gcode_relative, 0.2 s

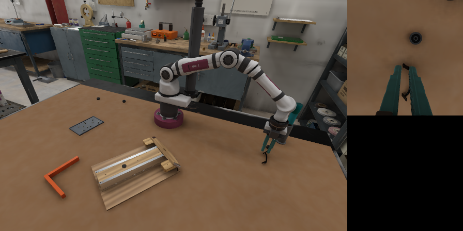R 59 521 31, -2 0 -100, 14 99 0, 13. Camera 785 337 599, -78 -30 -55, -39 92 4

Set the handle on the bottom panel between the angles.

G91 G1 X0.0 Y0.1 Z5.2
